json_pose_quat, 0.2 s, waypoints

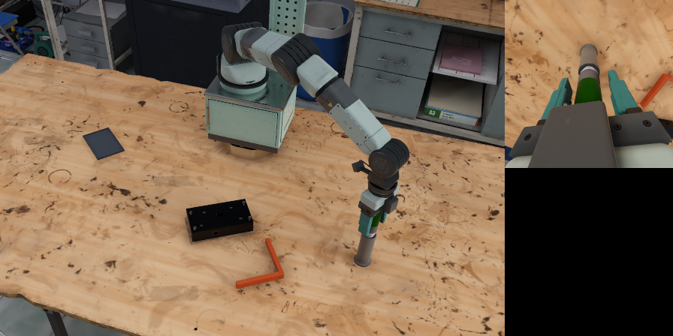R 399 458 152, 0 0 -100, 87 -50 0, 58. Camera 1398 423 1161, -72 -21 -66, -30 95 3
{"arm": {"position": [0.399, 0.458, 0.152], "rotation": [0.000, -0.865, -0.502, 0.000], "gripper": 0.058}}

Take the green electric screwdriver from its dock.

{"arm": {"gripper": 0.018}}
